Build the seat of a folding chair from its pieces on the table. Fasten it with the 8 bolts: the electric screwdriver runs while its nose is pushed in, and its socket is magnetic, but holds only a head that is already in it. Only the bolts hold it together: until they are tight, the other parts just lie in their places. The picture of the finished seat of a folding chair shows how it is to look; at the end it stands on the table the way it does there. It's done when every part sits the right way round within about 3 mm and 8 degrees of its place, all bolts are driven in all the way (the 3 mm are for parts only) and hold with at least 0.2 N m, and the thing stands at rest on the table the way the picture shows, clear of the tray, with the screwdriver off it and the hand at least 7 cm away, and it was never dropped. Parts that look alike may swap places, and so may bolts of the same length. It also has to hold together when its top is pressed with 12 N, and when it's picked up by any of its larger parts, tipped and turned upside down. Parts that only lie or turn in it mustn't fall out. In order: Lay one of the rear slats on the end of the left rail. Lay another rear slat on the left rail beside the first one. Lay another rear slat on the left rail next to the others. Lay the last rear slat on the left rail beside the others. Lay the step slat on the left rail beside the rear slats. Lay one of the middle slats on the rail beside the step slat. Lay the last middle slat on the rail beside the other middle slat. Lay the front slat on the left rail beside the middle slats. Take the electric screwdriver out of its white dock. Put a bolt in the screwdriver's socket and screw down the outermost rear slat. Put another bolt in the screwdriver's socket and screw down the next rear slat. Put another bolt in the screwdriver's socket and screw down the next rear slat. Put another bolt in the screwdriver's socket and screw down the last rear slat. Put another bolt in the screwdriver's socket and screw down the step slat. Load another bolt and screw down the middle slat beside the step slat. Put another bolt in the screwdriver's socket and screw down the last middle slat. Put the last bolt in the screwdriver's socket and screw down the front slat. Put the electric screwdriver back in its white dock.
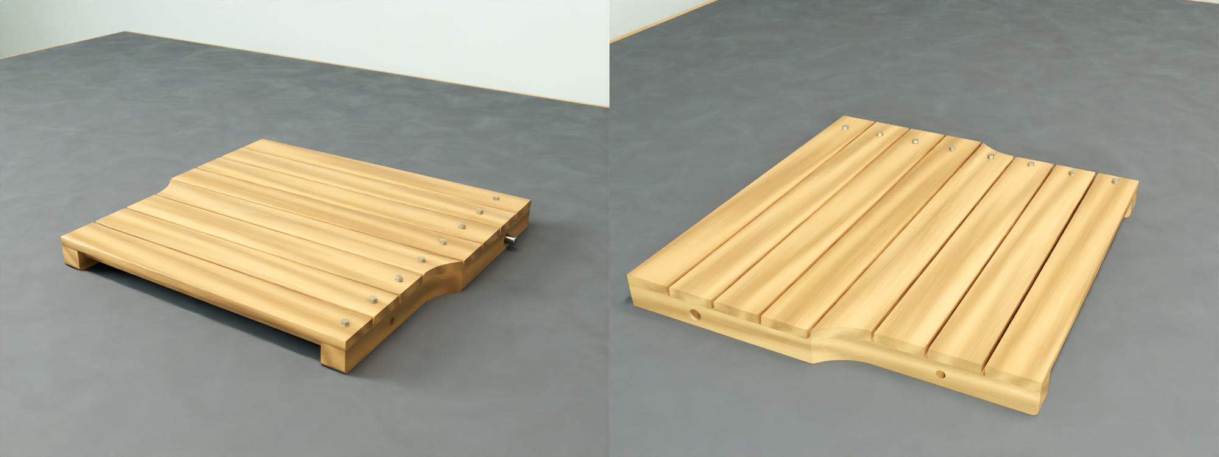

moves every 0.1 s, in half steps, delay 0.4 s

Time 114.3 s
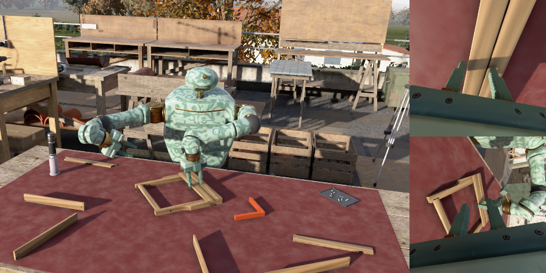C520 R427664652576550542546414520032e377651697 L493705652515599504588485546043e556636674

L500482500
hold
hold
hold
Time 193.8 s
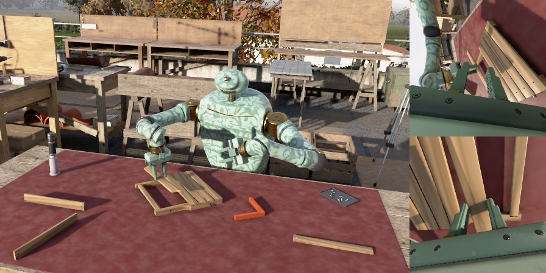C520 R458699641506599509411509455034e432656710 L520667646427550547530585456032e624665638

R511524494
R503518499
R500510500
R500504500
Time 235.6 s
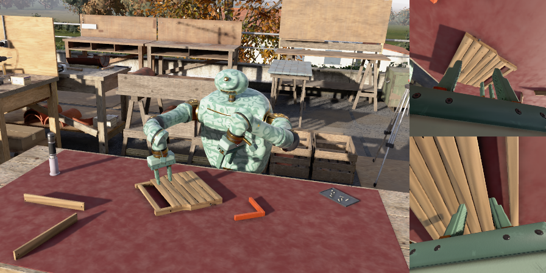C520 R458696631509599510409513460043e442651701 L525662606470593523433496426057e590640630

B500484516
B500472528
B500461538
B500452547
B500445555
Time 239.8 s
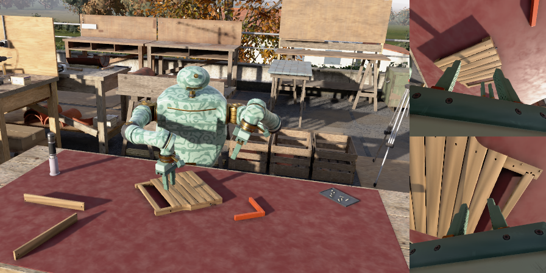C520 R465696619501599511445510417036e417650672 L535660633462592503481495402061e583640685

R413500450475452518500 L429436527487480510500
R411500449477452521500 L430434528487482510500
R411500449477454521500 L431434526487482510500
R408498450478454523500 L432436524489482511500
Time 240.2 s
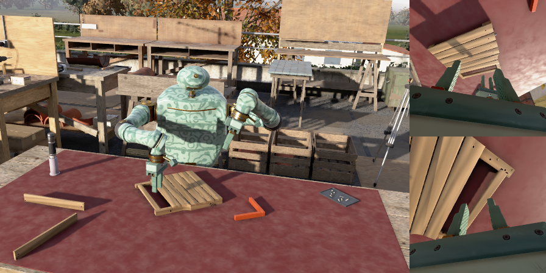C520 R447696608491599492476490404036e408649674 L521647638458590489496485401061e582635686

R408498450481454527500 L441444524490484509500
R411498449480456529500 L453456520493488508500
R410498451481458531500 L469470513495492507500
R407498452482458534500 L482482508497494503500
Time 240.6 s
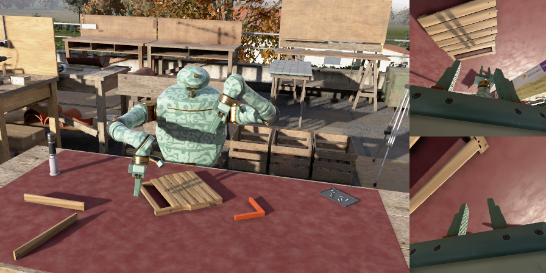C520 R431695598482595473510474404036e398648677 L507635642455586476509478403061e577627685

R407496452483460536500 L492490503
R408496454485462537500
R408496454486462540500
R411498453486464540500
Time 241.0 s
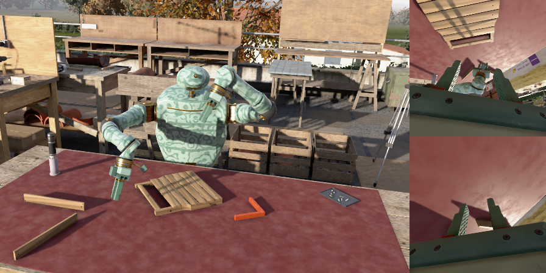C520 R412695587474584453547469417036e391649680 L499628645454583469517474405061e574622686

R419502454489468539500
R430506461490474535500
R447512470491480527500
R466518482493488517500
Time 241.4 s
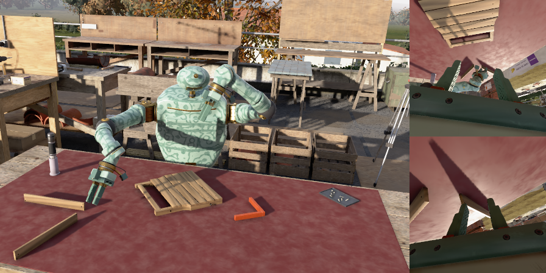C520 R393695577467570437576480438036e386652682 L499628645454583469517474405061e574622686

R484518491494494509500
R496516499
R499508502
hold
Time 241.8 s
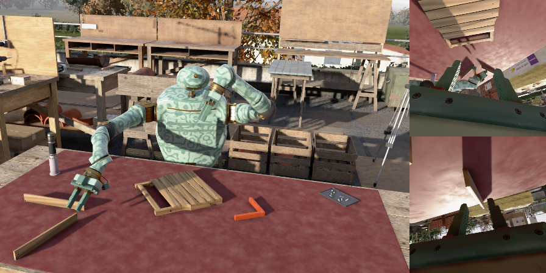C520 R381698571464559428587494452036e387656682 L499628645454583469517474405061e574622686

hold
hold
hold
hold
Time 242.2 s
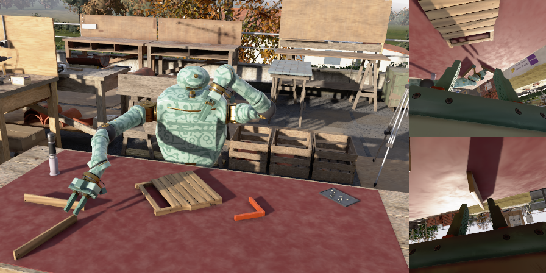C520 R381701570464558427588495452036e387657683 L499628645454583469517474405061e574622686

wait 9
R500502500
R500508500
R499518502
R499530502
R499532502
R499526502
R499514502
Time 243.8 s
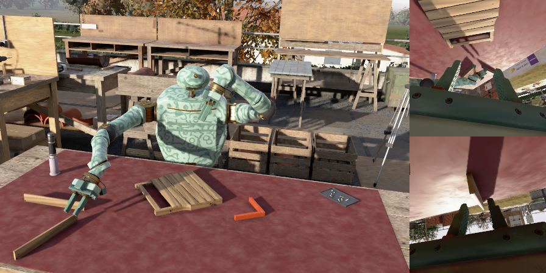C520 R381703570464558427588495452036e387658682 L499628645454583469517474405061e574622686

R500504500
hold
hold
R501498503500500500464
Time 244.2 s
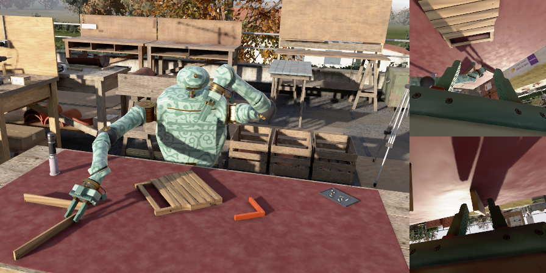C520 R381709570464558427588495452036e389661682 L499628645454583469517474405061e574622686

hold
R499498502
hold
hold
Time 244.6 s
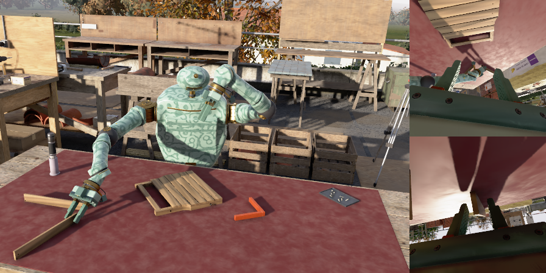C520 R381709570464558427588495453036e389662682 L499628645454583469517474405061e574622686

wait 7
R499492502
R499484502
R501470503502498501500
R507456505501496503500
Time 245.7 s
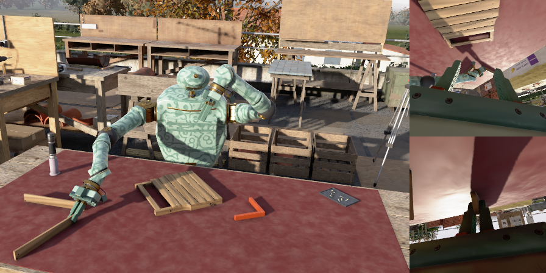C520 R381709570464558427588495452008e389662682 L499628645454583469517474405061e574622686

R515444510501488507500
R527440518504476512500
R542440530506460517500
R554446541508448523500
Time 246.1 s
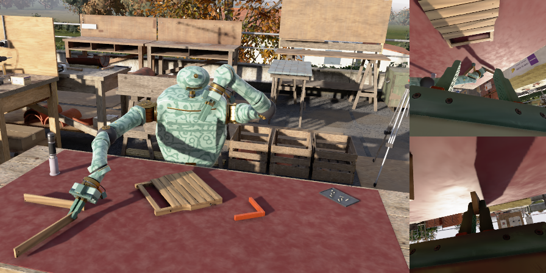C520 R381703571465558427589496454008e387658683 L499628645454583469517474405061e574622686

R563446547508442529500
R569448547505440530500
R571450548502438533500
R570452552499438534500
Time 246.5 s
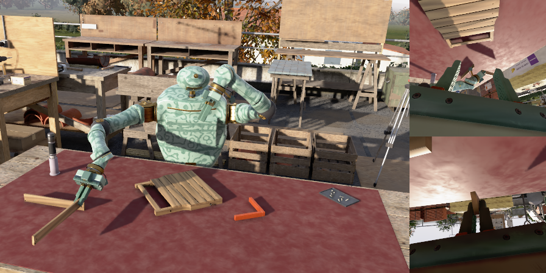C520 R390692578478557421597510480008e376652689 L499628645453583469517474405061e574622686

R570452552495438533500
R571448553491438533500
R570448550487440533500e480474529
R572448551484440534500 Le499508497
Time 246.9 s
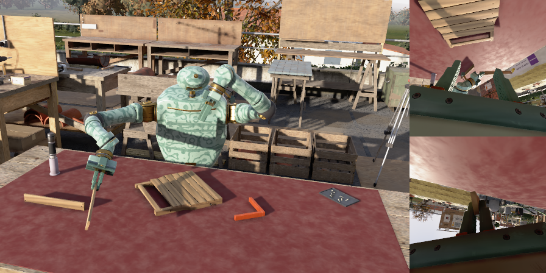C520 R405682590501556417591535524008e367646697 L499628645453583469517474405061e574622686

R572448551479442535500
R573448549476442533500
R572444551474442533500 L499498502
R570442552470444531500
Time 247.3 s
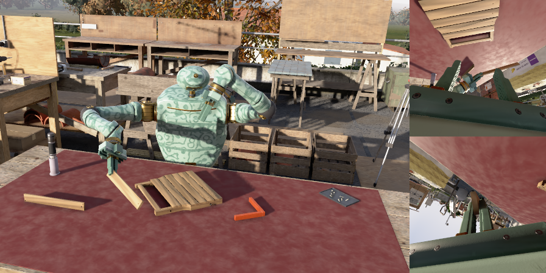C520 R419671602524552418559559555008e362641704 L499628645453583469517474405061e573623685

R568444551466446531500
R569446554464448531500
R571446554460450529500e499482508
R573446553456452528500 L499502502
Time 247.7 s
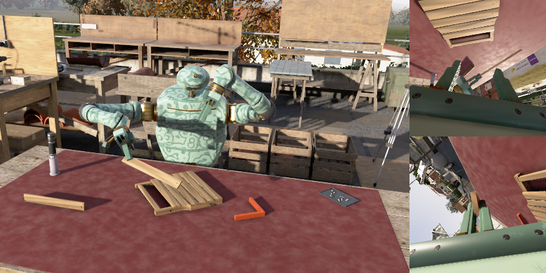C520 R433661613546545424516580557008e360638708 L499628645454583469517474405061e573623685

R571444554455452527500 L496510499
R571446554453454526500 L490520494
R564450550455460521500 L480532490
R556456544459466516500 L475544488
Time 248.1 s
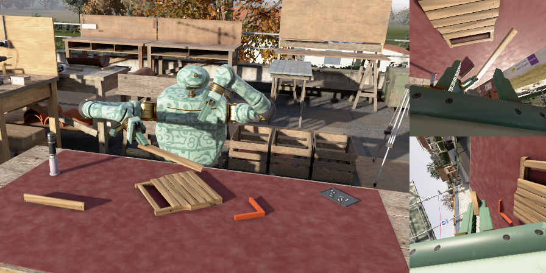C520 R447650624564536432479593530008e360634710 L499628645454583469517474405061e573623685

R539466531470476511500 L474550485
R526478521480484507500 L474550485
R514488514490492503500 L477542488499500502500
L483534493
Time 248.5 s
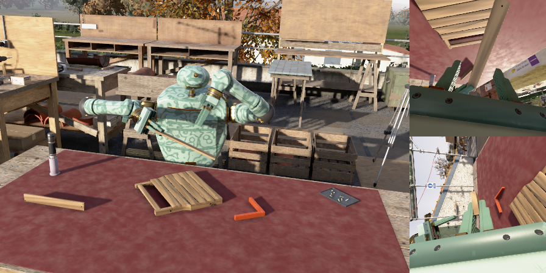C520 R461638634578527444459590486008e361632709 L495637642454583469517474405061e571628683

L489522496
R500498500 L493512497
L496506500
L499502502
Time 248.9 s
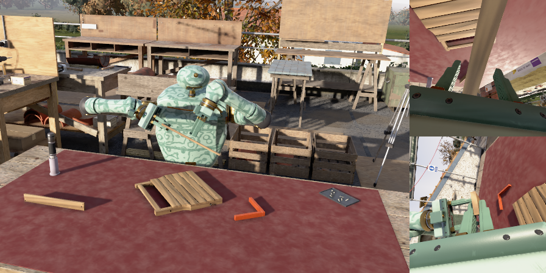C520 R464636636580525446458588478008e361631708 L490645640453583469518474405061e569634681

hold
hold
hold
B500500494
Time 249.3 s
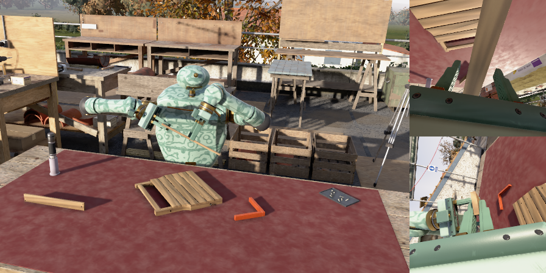C520 R464636636580525446458588478008e361631708 L489647639453583469518474405061e568636680

B500499480
B500499463
B499498449
B499498442
B500499443
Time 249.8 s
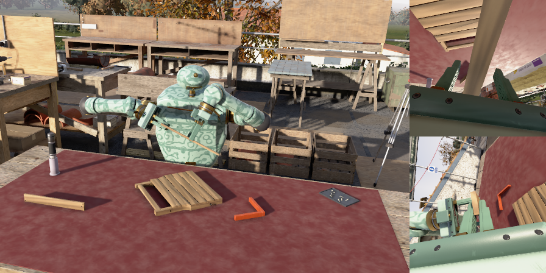C520 R457636636578525443457588480008e359631711 L483647639452582471514474404061e565636678

B500499450
B500499464
B500499482
hold
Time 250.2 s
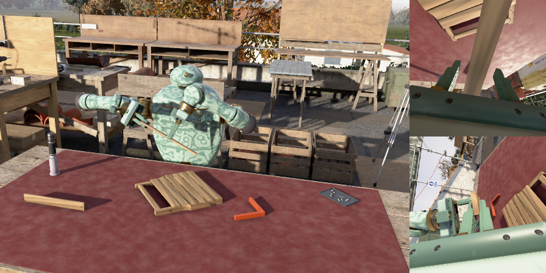C520 R434636643568525431454588487008e348631733 L460647641448583478499474403061e546636666

hold
hold
hold
hold
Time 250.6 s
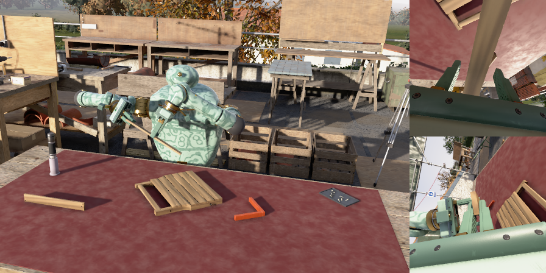C520 R424636646564525427454588490008e344631743 L450647643447583482492474404061e537635662

hold
hold
hold
hold
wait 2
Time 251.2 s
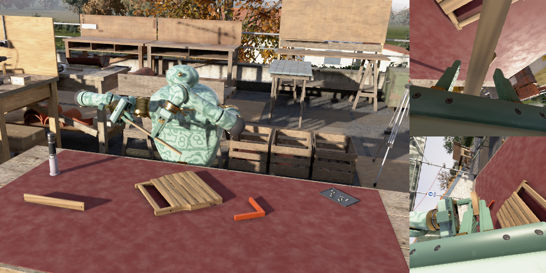C520 R424636646564525427454588490008e344631742 L450647643447583482493474404061e537636663

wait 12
L500500500
L500502500500502500460
L500500500500502500460
L502498501500500500460
L501498503500500500466
hold
hold
hold
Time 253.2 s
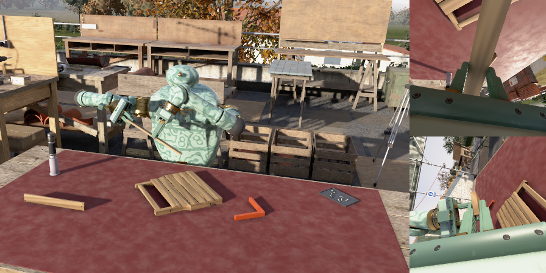C520 R424636646564525427454588490008e344631742 L450647643447583482492474404034e537636662

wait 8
R499498502500500500524
hold
hold
R502500501
hold
R497498507
